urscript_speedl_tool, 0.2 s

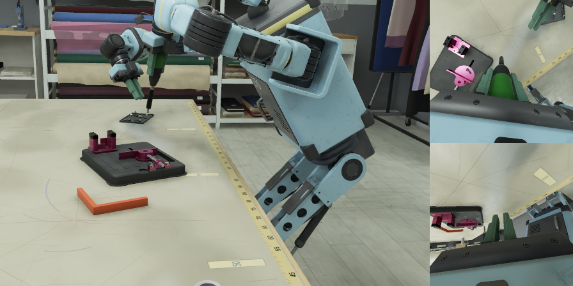R -253 349 1775, 50 76 -41, 61 2 79, 11. L -173 230 1586, -19 95 26, 62 -9 78, 36. Base. Camera 488, 1 28 96, 100 -4 0

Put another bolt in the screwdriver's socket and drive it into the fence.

speedl(in_tool([0.161, 0.104, -0.054, 0.08, 0.67, -0.36]), a=5) # right
rq_move(230) # right
speedl(in_tool([-0.078, -0.199, 0.003, 0.17, -0.53, -0.01]), a=5) # left
rq_move(255) # left
set_base([0.000, 0.000, 0.00])
